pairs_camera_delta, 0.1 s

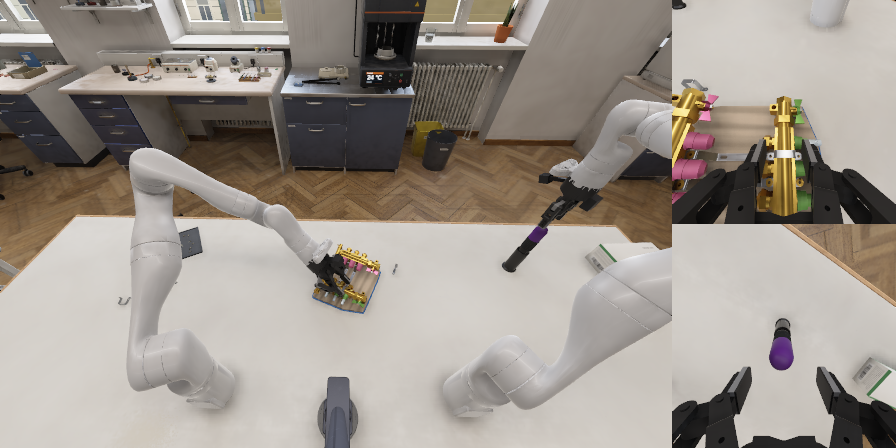R 656 -16 781, 0 68 73, 88 -35 33, 71. L 18 199 852, 64 71 30, -44 66 -61, 40. Camera 826, 0 -68 -73

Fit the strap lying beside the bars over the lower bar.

L: position x=+11 y=-17 z=-9 rotation rx=+0.0 ry=+0.0 rz=+0.1
